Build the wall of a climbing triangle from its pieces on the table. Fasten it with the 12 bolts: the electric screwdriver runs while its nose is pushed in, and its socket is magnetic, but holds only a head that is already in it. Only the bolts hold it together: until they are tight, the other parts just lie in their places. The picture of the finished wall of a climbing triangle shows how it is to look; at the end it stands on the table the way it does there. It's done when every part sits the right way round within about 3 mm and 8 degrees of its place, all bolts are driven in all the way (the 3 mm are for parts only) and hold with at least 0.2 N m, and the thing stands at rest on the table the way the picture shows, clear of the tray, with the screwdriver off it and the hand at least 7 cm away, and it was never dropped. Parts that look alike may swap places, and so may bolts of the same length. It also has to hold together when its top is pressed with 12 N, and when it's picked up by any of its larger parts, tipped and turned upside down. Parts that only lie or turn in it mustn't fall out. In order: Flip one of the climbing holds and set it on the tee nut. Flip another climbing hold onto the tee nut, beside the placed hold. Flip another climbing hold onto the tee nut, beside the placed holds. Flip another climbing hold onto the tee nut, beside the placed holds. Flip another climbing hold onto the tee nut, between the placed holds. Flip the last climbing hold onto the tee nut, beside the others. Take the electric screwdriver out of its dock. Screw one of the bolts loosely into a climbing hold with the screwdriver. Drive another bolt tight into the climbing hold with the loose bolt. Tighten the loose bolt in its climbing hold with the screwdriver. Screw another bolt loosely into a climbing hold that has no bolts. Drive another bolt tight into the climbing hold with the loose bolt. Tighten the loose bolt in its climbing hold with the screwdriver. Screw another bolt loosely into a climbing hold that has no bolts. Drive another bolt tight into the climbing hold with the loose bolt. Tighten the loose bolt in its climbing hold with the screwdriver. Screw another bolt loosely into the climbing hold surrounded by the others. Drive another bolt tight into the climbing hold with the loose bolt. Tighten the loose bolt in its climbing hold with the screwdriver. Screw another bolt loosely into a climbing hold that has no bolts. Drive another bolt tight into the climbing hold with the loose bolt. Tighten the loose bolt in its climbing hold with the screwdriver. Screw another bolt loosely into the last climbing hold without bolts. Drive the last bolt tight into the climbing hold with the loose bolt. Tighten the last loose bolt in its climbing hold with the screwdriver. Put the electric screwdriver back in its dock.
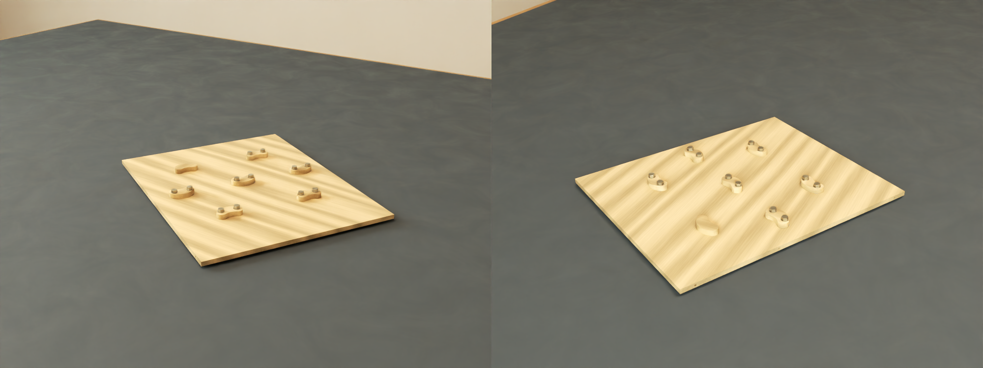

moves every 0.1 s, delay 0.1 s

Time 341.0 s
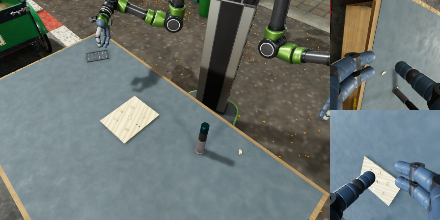C551 R413681509483584448523554581025t500479645i512520647m488520647e511668544 L655681389469584455449445434026t500522646i512479647m488479647e630668486

B493479500
hold
hold
hold
hold
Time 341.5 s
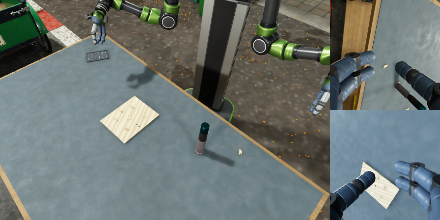C551 R408680514483584448523554581025t500479645i512520647m488520647e505668552 L651681394468584455449445433026t500522646i512479647m488479647e623668493

hold
hold
hold
hold
hold
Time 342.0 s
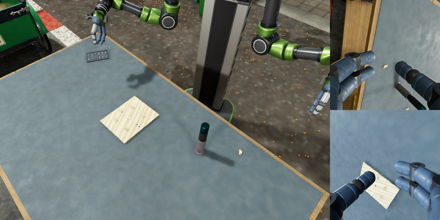C551 R408681514483584448523554581025t500479645i512520647m488520647e504668551 L650681394468584455449445433026t500522646i512479647m488479647e623668493

hold
hold
hold
hold
hold
